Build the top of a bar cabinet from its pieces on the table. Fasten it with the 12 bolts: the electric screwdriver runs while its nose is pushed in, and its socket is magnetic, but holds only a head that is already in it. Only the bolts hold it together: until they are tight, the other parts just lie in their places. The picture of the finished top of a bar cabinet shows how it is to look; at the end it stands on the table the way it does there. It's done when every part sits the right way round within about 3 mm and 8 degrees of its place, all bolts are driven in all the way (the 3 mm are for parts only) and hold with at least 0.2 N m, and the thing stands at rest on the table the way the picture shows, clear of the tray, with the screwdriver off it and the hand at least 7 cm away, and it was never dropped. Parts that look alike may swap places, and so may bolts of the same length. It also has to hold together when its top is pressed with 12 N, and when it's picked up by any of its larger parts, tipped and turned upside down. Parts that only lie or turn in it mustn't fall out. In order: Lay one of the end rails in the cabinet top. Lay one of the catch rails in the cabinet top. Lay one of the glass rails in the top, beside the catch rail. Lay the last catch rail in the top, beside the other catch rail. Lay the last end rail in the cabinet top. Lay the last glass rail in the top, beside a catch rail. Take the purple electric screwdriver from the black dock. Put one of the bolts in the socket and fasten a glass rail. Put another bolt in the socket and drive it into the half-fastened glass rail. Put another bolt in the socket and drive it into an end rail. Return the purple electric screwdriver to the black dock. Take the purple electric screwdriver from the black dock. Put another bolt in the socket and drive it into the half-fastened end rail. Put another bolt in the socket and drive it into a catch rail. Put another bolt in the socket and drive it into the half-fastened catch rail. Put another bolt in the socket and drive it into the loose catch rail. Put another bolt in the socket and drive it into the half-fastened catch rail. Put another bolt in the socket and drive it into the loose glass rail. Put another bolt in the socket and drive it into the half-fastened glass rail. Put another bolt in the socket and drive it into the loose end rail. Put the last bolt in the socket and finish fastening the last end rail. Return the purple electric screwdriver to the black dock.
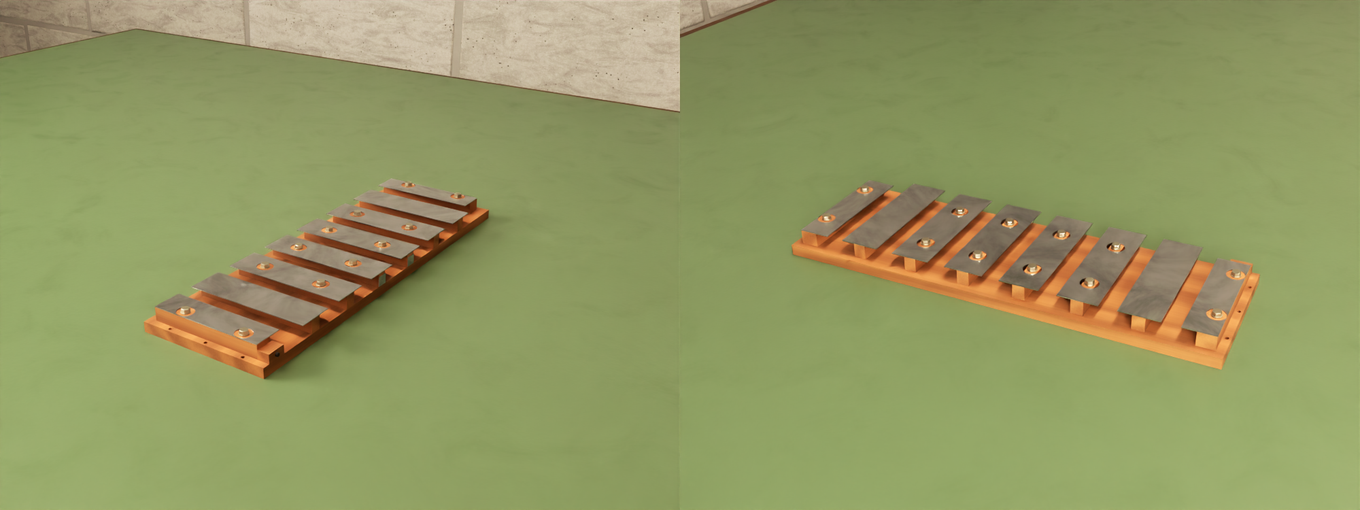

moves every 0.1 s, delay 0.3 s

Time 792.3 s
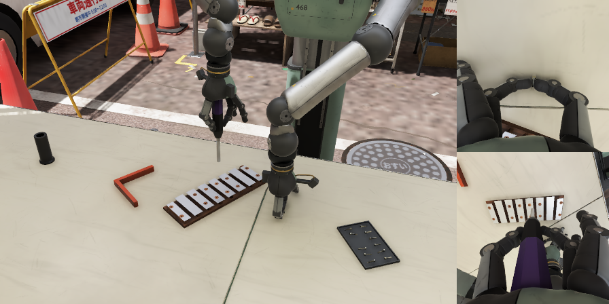C533 R492648506500600499575501566022t500479644i523577645m500518645r477578645e455542562 L537702477506600498468500405001t500510629i523400631m500491631r477397629e588592510

L501497501i500502502m500504497r500506505
L501493501t500498499i500503502m500504498r500506505
L502489501t500497499i500503502m500505498r500506505
L502486501t500496498i500504503m500505497r500506505
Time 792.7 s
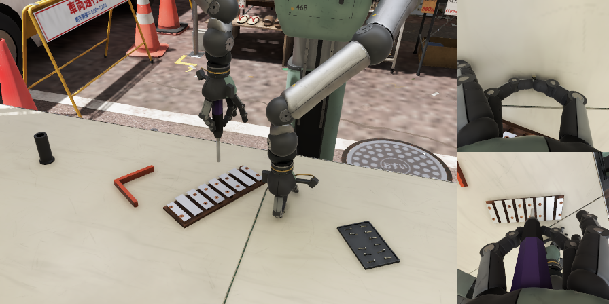C533 R492648506500600499575500566022t500479644i523577645m500518645r477578645e455542562 L537702477506600498468500405000t500509628i523401632m500494630r477399630e588591510

L502485501i500507505m500506497r500507505
L501486501t500495497m500507496r500507504
L501492501i500507504r500507504
L501497501t500496498i500506504r500507504
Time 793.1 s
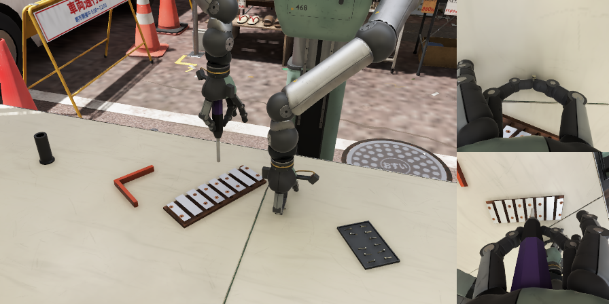C533 R492648506500600499575500566022t500479644i523577645m500518645r477578645e455542562 L537698477506600498468500405000t500508628i523406636m500494630r477406636e590588508

Li500506503r500507504
Li500505503r500507504
Lr500507503
Li500503502
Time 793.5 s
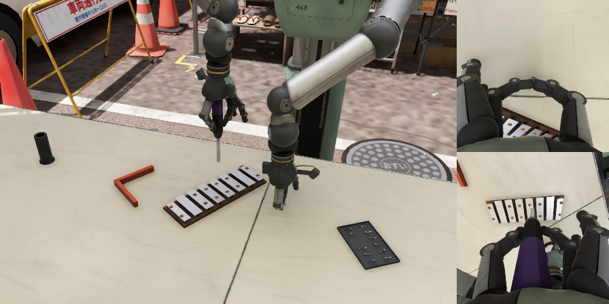C533 R492648506500600499575500566022t500479644i523577645m500518645r477578645e455542562 L536695477506600498468500405000t500508629i523414641m500494630r477414641e591586507

Li500502501
Li500501500
hold
Li500501500
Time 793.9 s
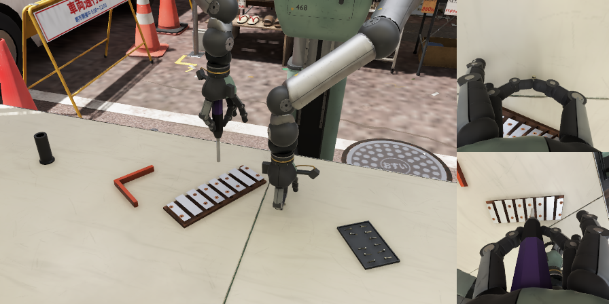C533 R492648506500600499575500566022t500479644i523577645m500518645r477578645e455542562 L536695477506600498468500405000t500508629i523419644m500494630r477423645e591586507

Li500502501
Li500503501
hold
hold
hold
hold
hold
hold
hold
hold
hold
hold
hold
hold
hold
hold
hold
hold
hold
Lm500506496
hold
hold
hold
Lt500497498m500506497
hold
hold
Lm500505497
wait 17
R502498501 L502498501
R504497500500501500500 L502495501500498501500
R507497498 L503491501500493504500
R510496495500502500500e510497490 L504488500500485508500
R514496493 L505487500501476512500
